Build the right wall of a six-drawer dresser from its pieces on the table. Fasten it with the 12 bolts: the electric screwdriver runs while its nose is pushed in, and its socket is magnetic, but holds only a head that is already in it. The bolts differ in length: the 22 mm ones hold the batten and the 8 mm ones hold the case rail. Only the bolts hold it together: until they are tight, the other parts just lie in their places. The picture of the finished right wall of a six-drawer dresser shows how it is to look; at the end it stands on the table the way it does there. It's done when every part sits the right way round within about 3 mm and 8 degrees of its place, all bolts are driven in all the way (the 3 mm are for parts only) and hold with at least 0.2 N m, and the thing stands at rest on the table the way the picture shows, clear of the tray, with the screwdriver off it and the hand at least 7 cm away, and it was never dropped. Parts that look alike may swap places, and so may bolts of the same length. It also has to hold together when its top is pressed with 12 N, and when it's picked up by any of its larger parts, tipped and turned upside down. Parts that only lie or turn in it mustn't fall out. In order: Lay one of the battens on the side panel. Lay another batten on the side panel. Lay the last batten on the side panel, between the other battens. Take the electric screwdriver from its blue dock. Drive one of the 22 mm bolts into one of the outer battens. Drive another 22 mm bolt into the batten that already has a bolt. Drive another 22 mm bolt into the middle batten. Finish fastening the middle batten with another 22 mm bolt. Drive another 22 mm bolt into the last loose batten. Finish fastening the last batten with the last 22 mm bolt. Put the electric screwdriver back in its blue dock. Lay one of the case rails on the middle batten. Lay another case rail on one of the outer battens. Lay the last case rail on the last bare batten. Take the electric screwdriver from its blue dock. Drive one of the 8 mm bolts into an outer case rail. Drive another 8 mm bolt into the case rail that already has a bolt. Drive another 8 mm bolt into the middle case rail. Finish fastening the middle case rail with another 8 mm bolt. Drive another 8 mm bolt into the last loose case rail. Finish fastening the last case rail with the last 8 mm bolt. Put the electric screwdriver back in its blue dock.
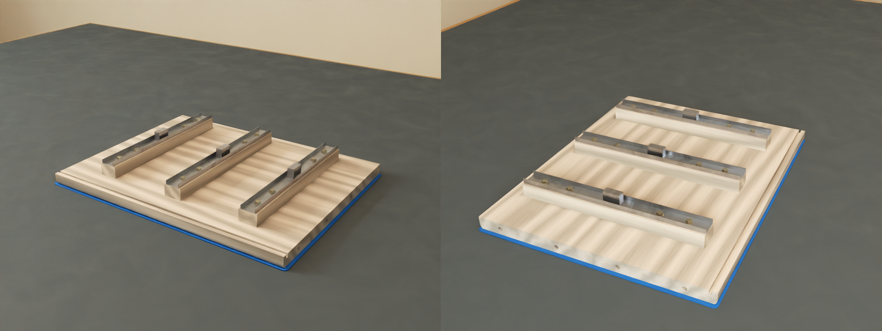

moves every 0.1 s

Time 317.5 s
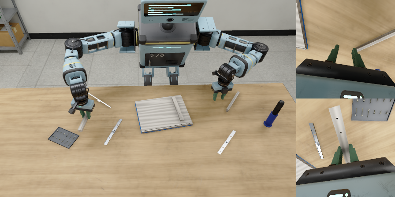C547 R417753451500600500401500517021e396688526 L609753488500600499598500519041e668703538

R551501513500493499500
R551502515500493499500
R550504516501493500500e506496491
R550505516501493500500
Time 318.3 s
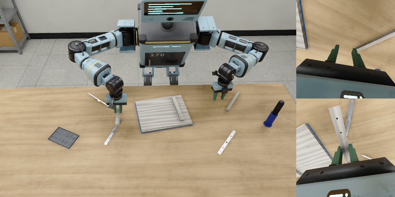C547 R460758464500600500400500496021e403687516 L609754488500600499598500519041e668702538

R548510515501493500500
R549508513500493499500
R550513514500493499500
R550512513500494499500e532501474
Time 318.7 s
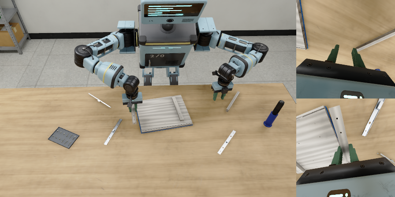C547 R482762470500600500401500486021e413687506 L609753488500600498598500519041e668703538

R547509511500494500500
R537508508500495500500
R522510505
R510510503
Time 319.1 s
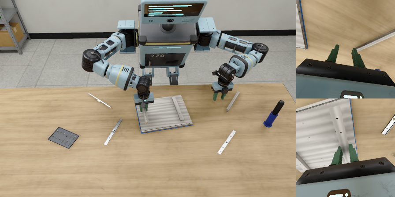C547 R495766473500600500402500480021e425688497 L609753488500600498598500519041e668703538

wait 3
R500500500
hold
R500500500500499500500
hold
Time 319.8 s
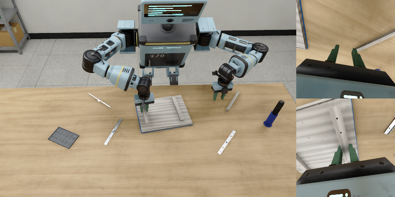C547 R496767474500600500402500480021e426688497 L609753488500600498598500519041e668703538

hold
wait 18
R502502501
R508507502500501500500
R513511503
